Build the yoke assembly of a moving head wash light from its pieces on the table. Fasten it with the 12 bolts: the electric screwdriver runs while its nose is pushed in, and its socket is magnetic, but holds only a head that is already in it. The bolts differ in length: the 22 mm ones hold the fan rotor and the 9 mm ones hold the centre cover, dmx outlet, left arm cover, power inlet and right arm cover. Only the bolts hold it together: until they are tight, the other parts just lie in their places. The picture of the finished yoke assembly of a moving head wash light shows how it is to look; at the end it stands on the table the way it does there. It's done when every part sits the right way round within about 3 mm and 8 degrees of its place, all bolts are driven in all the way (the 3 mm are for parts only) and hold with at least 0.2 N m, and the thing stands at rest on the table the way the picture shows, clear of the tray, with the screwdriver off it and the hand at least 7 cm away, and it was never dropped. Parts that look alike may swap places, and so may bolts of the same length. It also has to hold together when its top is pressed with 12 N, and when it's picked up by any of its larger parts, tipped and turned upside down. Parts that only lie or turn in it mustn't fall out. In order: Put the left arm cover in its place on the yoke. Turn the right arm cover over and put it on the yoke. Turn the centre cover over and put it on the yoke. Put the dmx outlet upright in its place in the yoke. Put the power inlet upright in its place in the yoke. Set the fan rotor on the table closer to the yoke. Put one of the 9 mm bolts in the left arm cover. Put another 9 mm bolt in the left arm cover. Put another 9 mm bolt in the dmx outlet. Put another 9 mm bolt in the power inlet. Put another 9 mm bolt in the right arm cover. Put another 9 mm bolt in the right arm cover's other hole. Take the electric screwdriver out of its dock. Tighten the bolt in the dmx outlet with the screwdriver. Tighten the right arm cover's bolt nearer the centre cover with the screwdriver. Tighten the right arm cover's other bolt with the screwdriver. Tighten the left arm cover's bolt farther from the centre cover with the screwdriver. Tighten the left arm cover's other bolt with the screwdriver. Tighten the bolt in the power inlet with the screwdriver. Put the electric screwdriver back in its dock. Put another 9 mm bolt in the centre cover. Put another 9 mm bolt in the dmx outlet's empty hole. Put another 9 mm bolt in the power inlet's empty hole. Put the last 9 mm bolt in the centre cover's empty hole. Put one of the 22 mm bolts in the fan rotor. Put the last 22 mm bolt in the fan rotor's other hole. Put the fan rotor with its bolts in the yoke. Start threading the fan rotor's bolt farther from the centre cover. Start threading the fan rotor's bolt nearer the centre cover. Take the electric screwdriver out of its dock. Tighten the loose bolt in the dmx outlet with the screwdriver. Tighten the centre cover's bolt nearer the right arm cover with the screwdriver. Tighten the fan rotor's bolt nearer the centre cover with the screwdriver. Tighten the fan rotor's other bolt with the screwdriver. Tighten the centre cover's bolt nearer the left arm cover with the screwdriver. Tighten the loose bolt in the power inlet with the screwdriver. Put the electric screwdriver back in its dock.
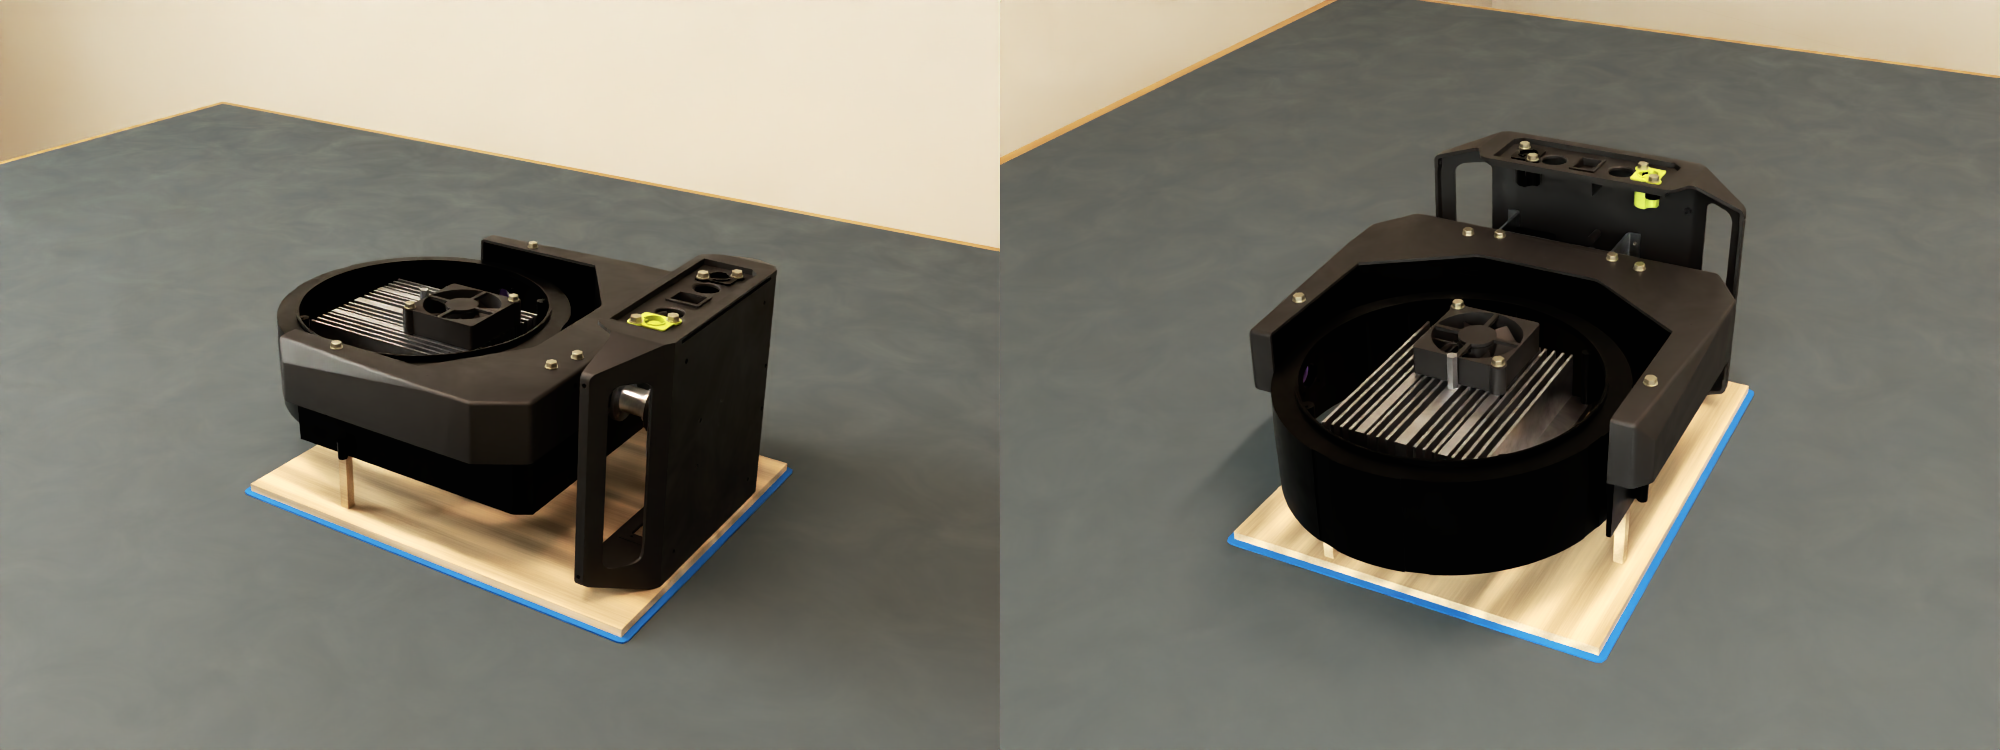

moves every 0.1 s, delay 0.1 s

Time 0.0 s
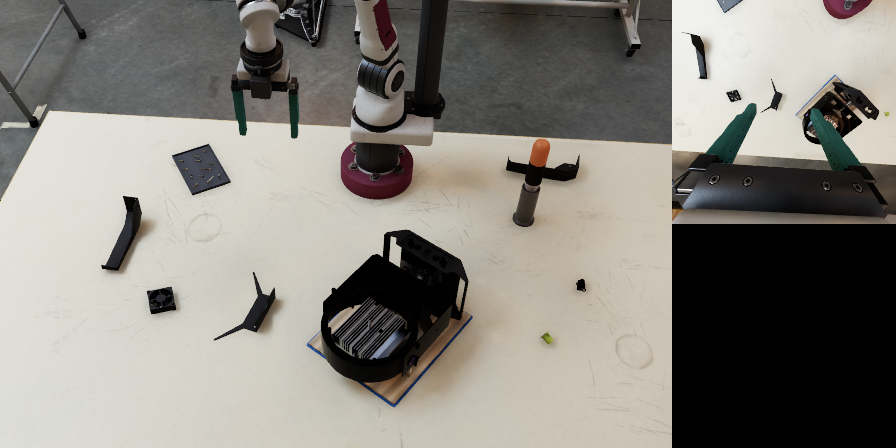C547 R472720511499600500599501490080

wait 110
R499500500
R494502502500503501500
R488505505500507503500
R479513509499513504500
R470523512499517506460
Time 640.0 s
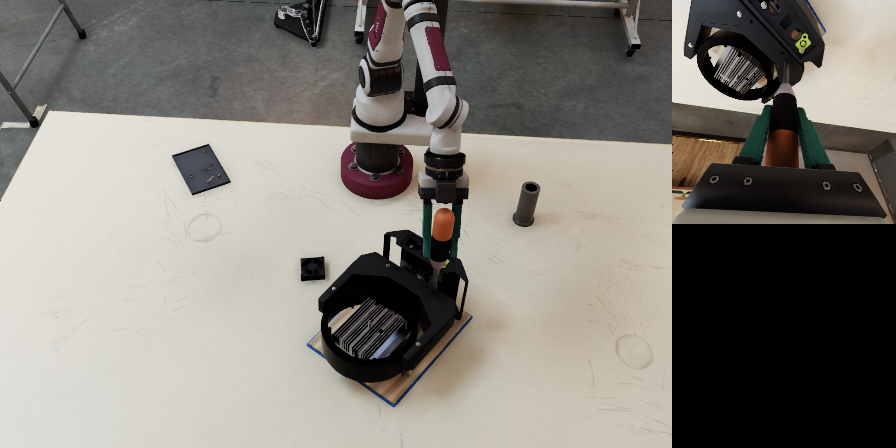C547 R547755470499588453600500499035

hold
hold
hold
hold
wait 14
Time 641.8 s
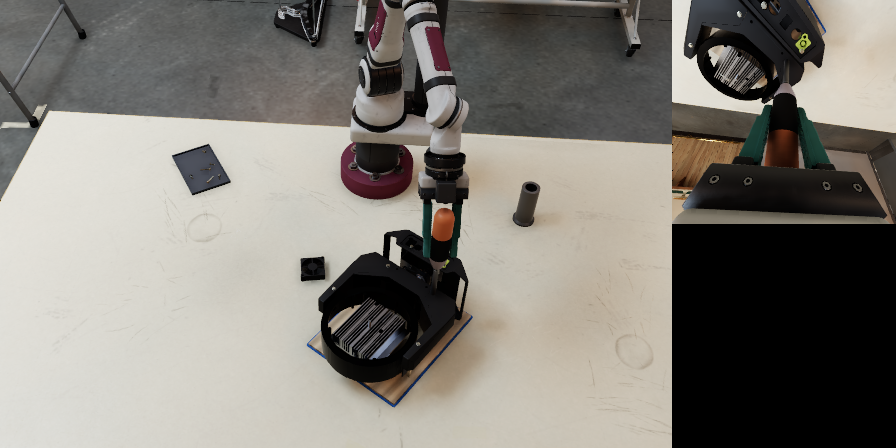C547 R547755470499588453600500499035

hold
hold
R500506500
R500502500
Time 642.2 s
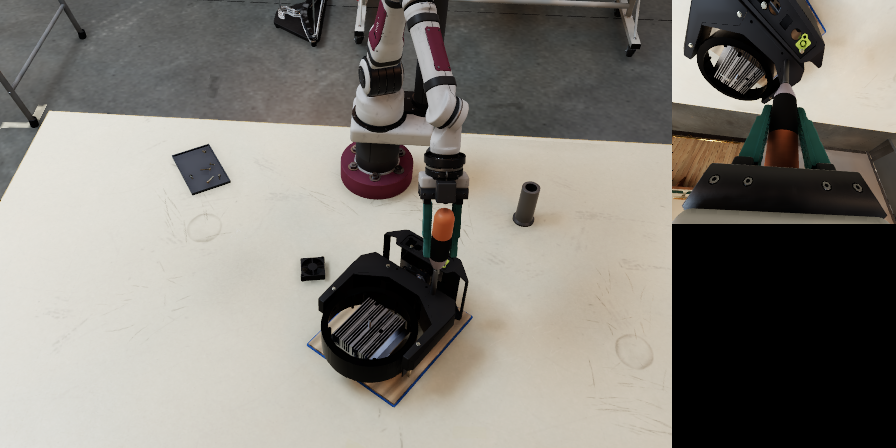C547 R547755470499588453600500499035

R500498500
R500495500
R500494500
R500494500
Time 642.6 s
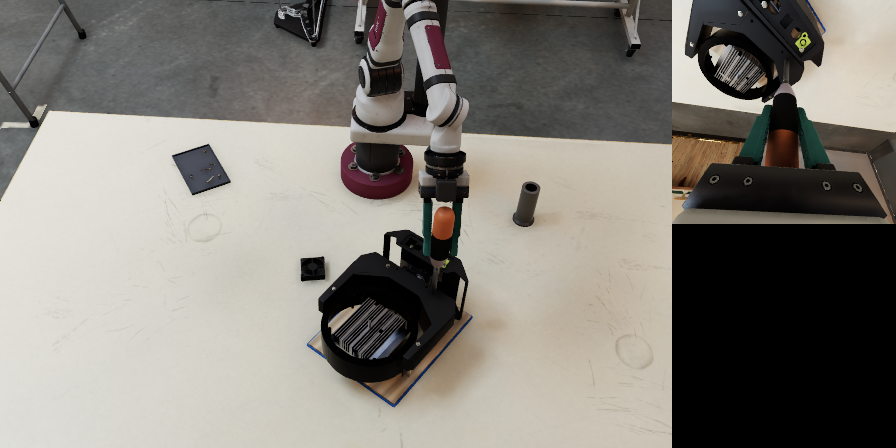C547 R547754470499589453600500499035

hold
R500498500
hold
hold
hold
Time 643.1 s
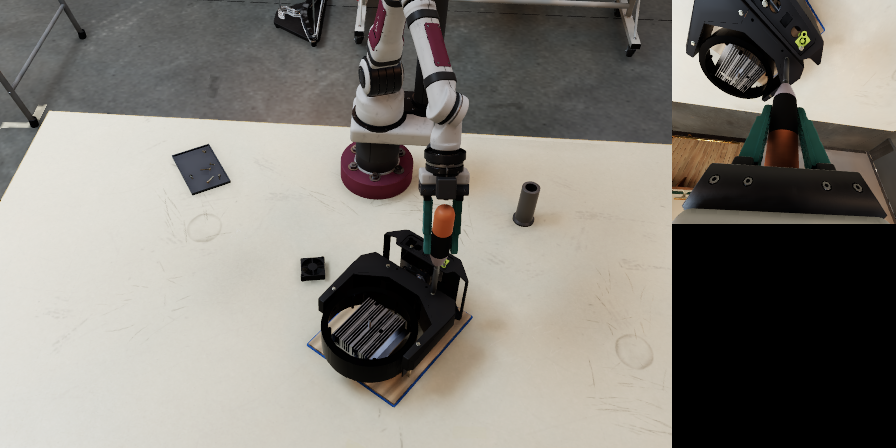C547 R547752470499589454600500499035

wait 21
R500498500
R500492501
R501485502
R504478509499499501500
R508474516498498502500
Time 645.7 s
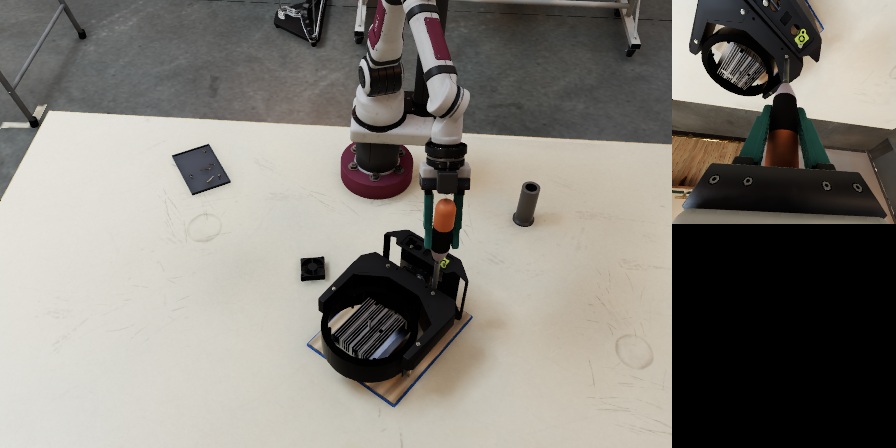C547 R547748471499588453600500499035

R510479522500500500500
R511488522502501498500
R508498515
R504505507501501499500
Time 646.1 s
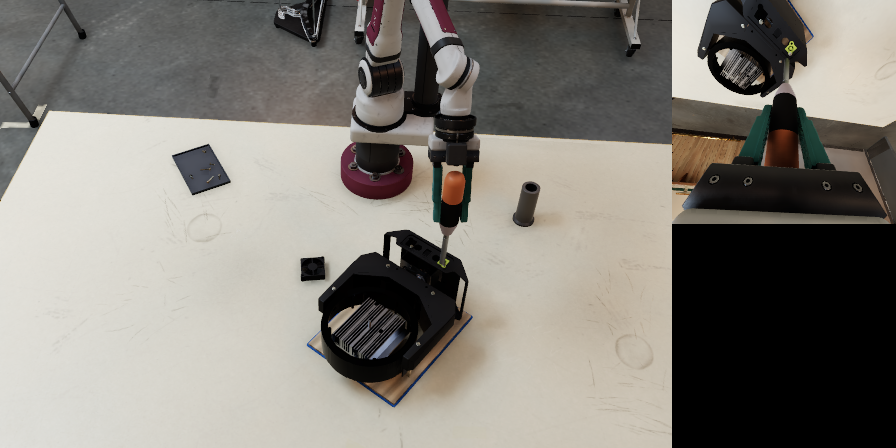C547 R551741478499588453600500499035

R502505502
R501502500
R500500500
hold
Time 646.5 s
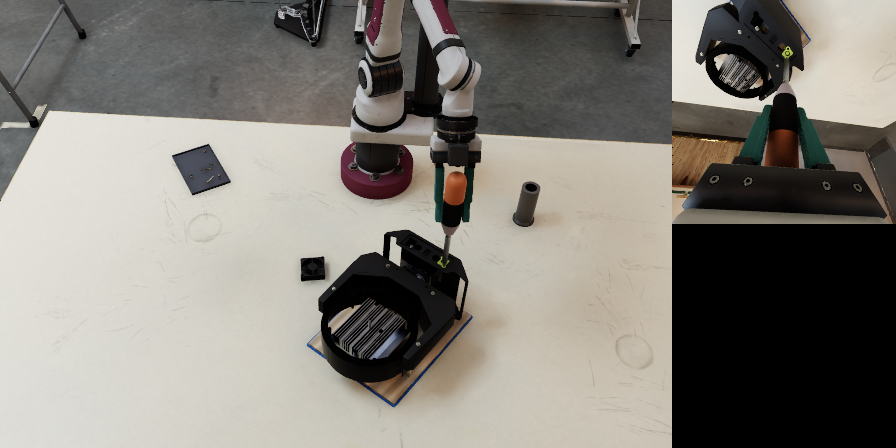C547 R552743480500589454600500498035

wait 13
R500500500
R500503500
R500505500
R500506500
R500506500
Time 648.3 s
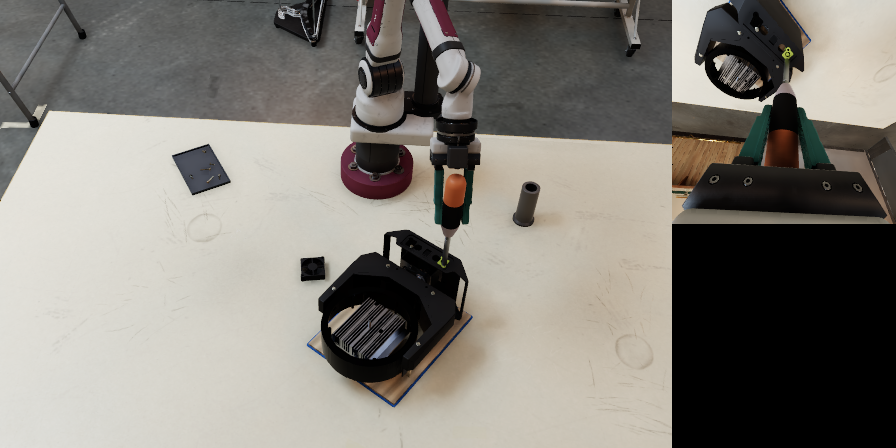C547 R552744480500589454600500498035

R500507500
R500507500
hold
hold
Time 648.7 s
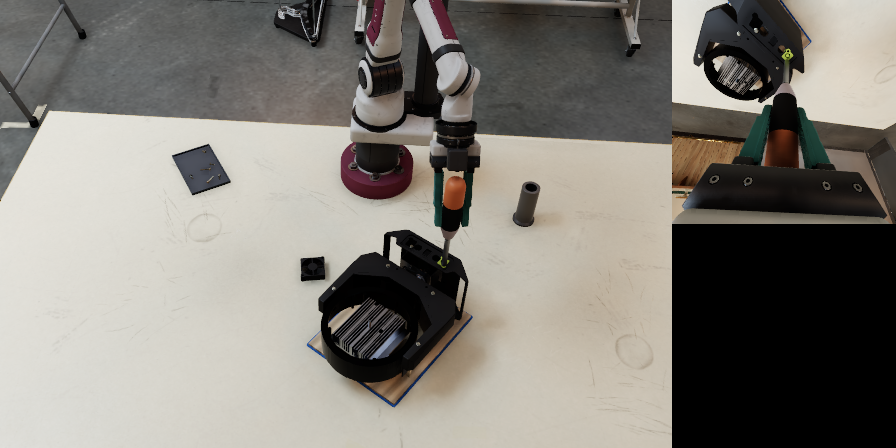C547 R552745480500589454600500498035

hold
R500506500
hold
hold
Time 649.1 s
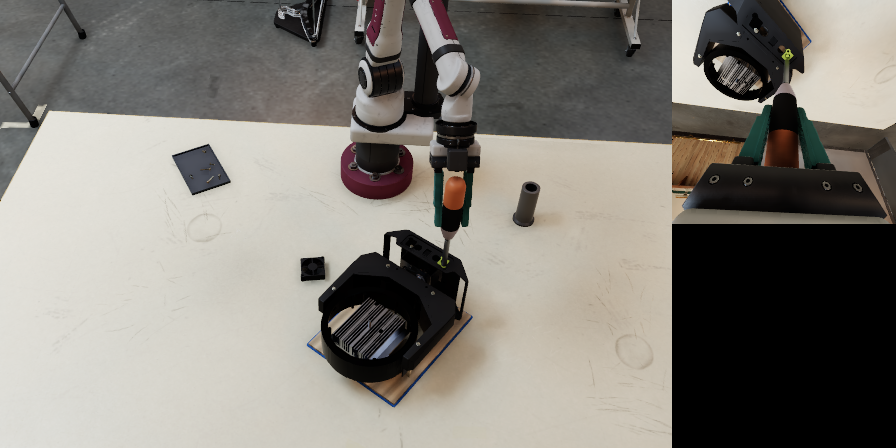C547 R552746480500589454600500498035

hold
R500506500
hold
hold
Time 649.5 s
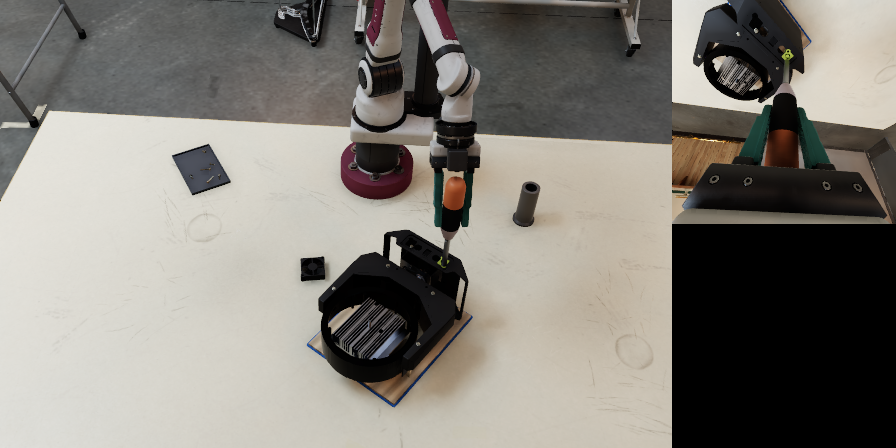C547 R552746480499589453600500498035

R500506500
hold
hold
R499506500
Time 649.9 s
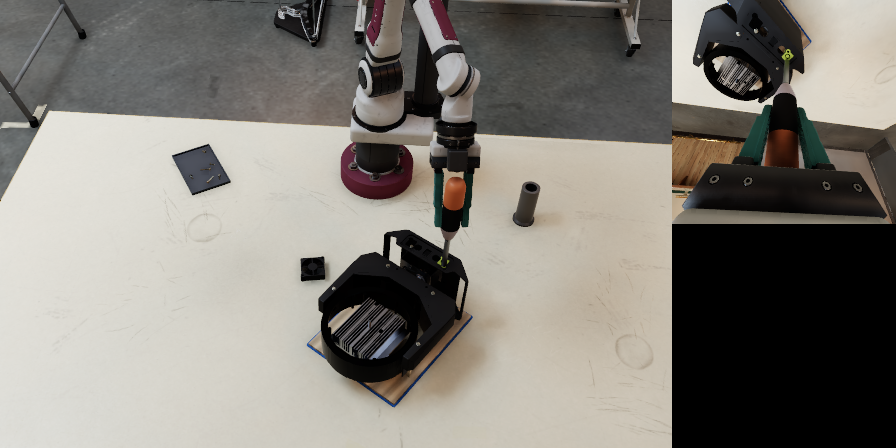C547 R552746480499588453600500498035

hold
R500506500
R500506500
hold
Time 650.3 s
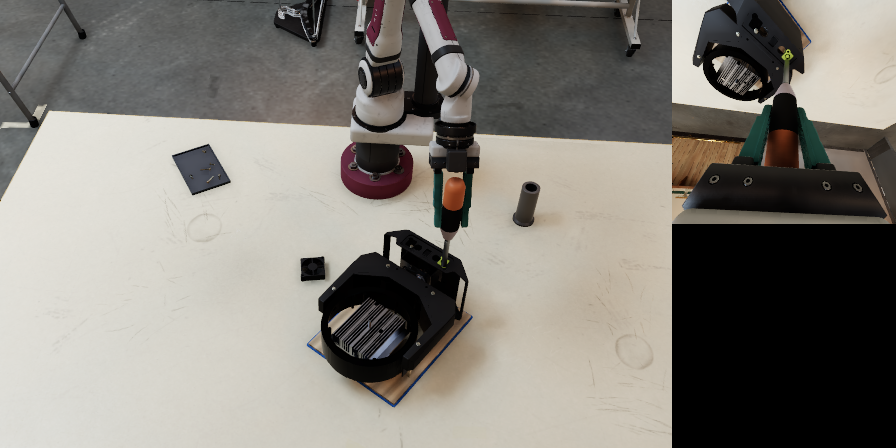C547 R552746480500588453600500498035

R500507500
hold
R500506500
hold
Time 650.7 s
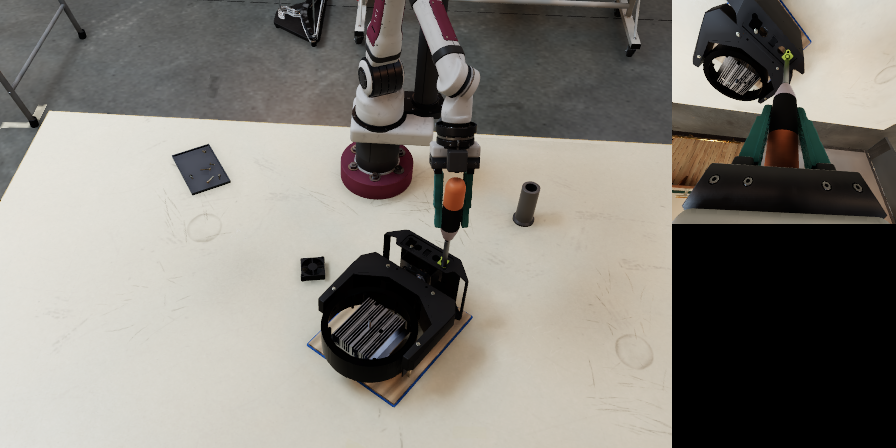C547 R552746480499588453600500498035

hold
hold
hold
R500507500
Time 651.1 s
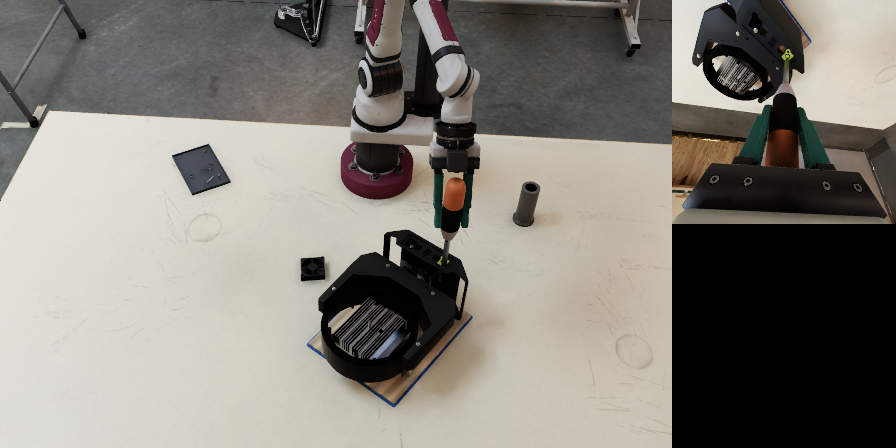C547 R552746480500588453600500499035

hold
hold
hold
hold
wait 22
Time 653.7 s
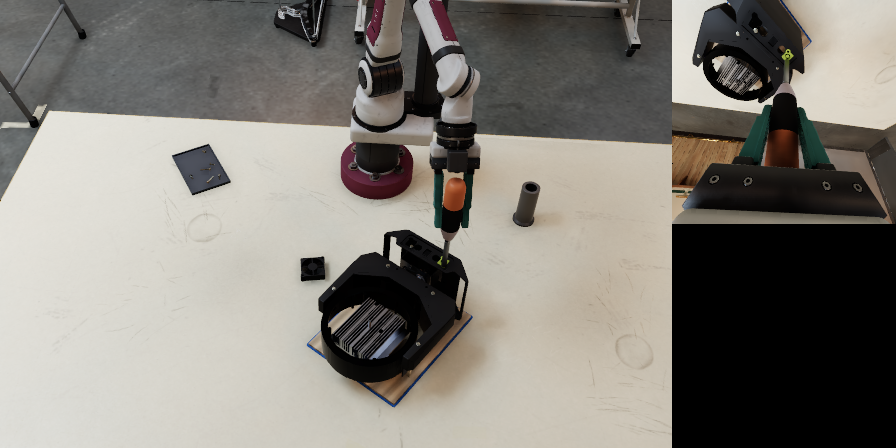C547 R552746480499588453600500498035

hold
hold
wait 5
R500504501
R500500501
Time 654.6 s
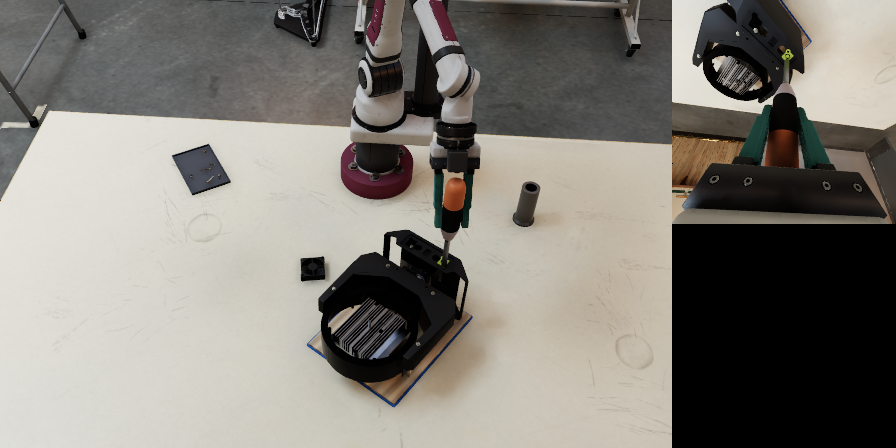C547 R552746480499588453600500498035

R500496500
R500494500
R500494500
hold
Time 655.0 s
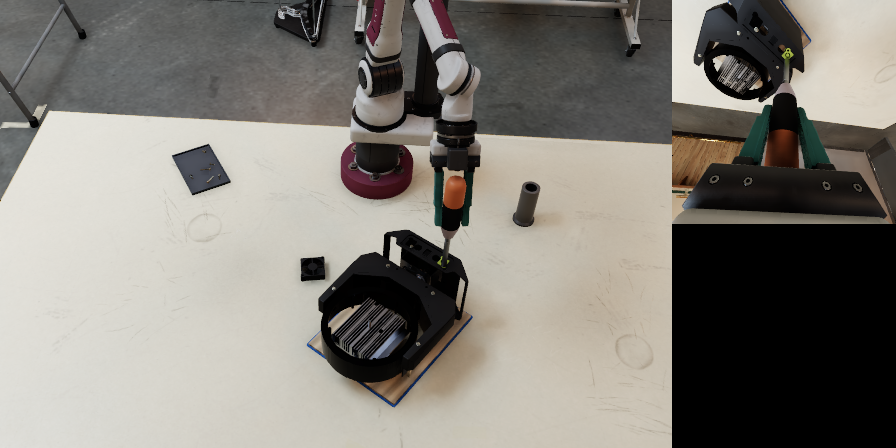C547 R552745480499589454600500498035

R500497500
hold
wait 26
R501495501500499500500
R503489503500497500500
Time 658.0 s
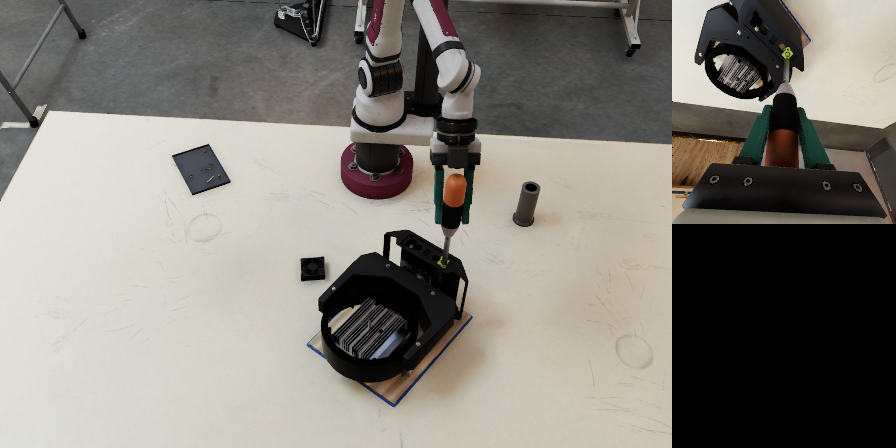C547 R552744480500589454600500498035

R510487510500491500500
R520492519501481499500
R527497526502474499500
R529502528503472499500
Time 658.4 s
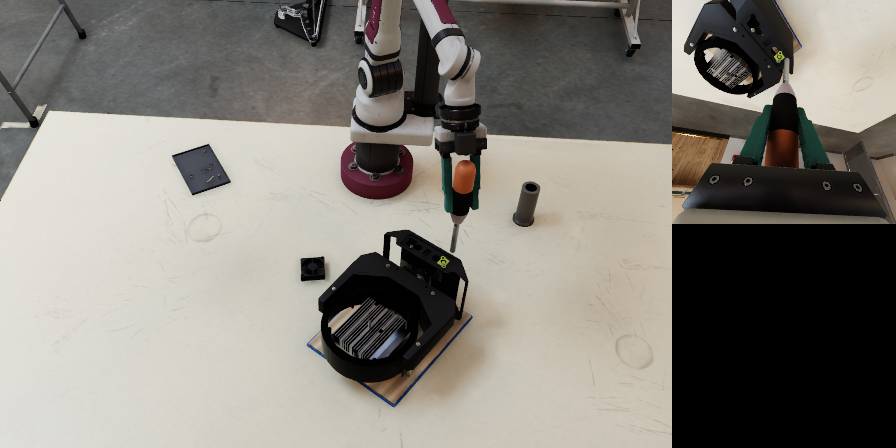C547 R558740486509589455598499518035

R530506528503471499500
R529508528504471499500
R529509527504471499500
R529509527505471498500
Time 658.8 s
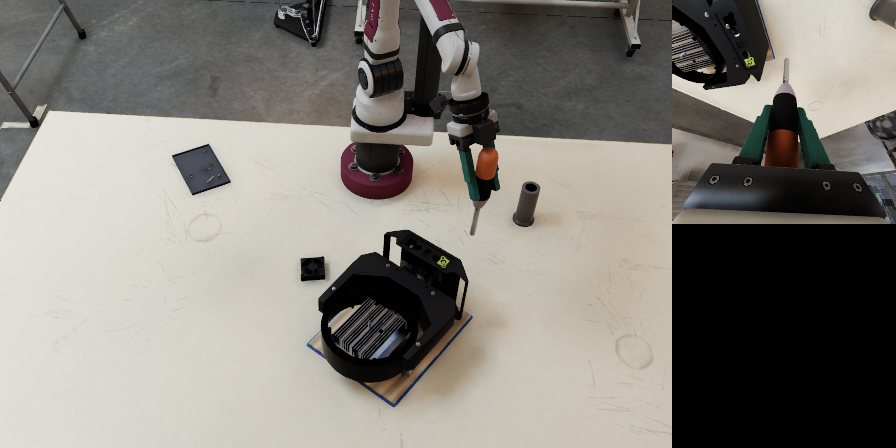C547 R568742496524590465586497551035

R529509526506471498500
R529510525506471497500
R529509525506471497500
R530509525506471497500
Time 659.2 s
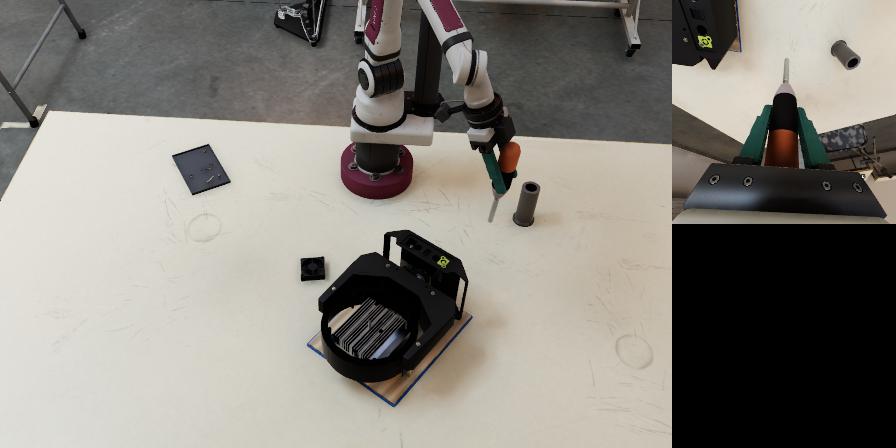C547 R581747509538592488553489584034

R529507526505471496500
R528505528505471496500
R527503531503471496500
R527503533501471496500
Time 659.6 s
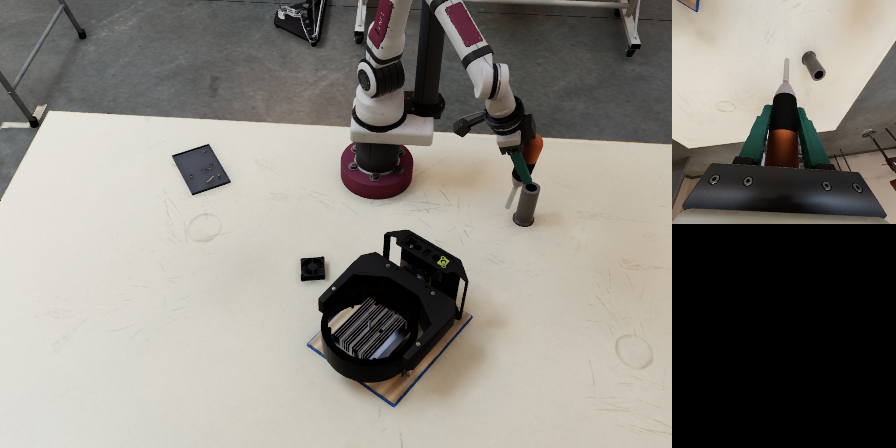C547 R593750520542590511513482597035

R525503536499471496500
R521500538497472495500
R517499539495473495500
R515499540492473494500
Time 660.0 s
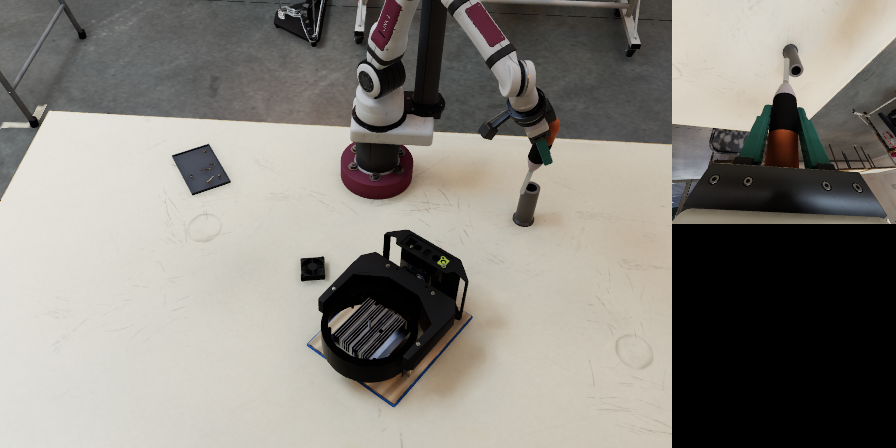C547 R602751535539588525472486595035

R511505534492477494500
R507515524493484495500
R503526513496491497500
R501533506498496499500
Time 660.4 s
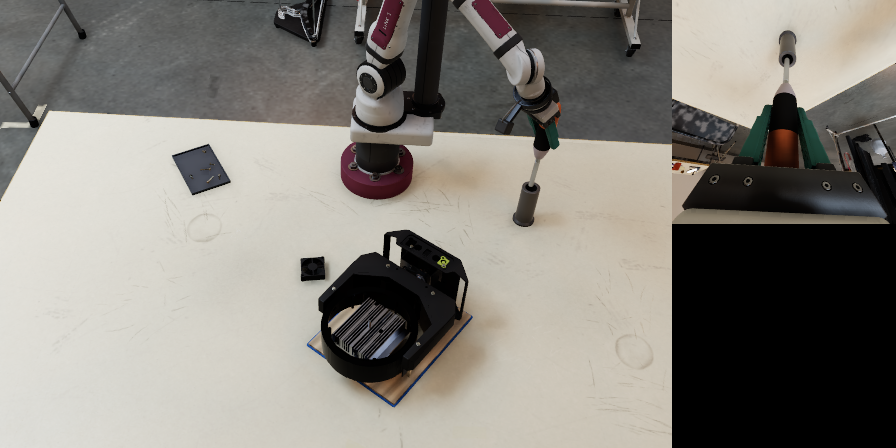C547 R605754547538589527446498584035

R499535501
R499534500
R499530500
R499525500
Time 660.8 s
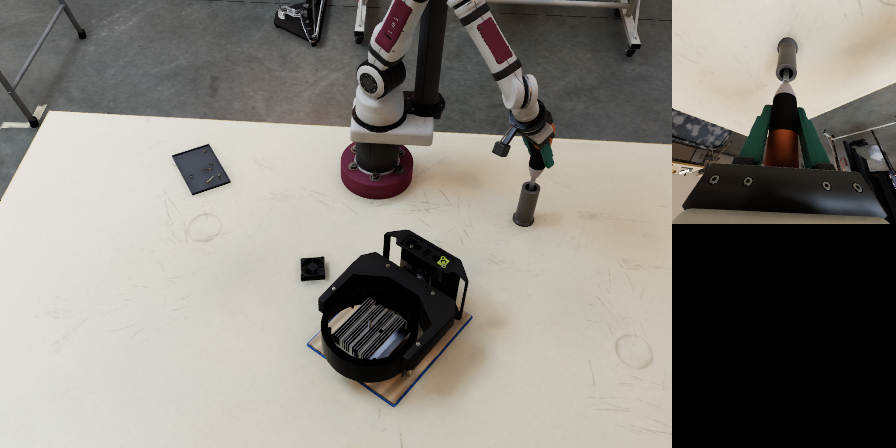C547 R606771548538589527443500582034

R499520499
R499515499
R499510500
R499506500
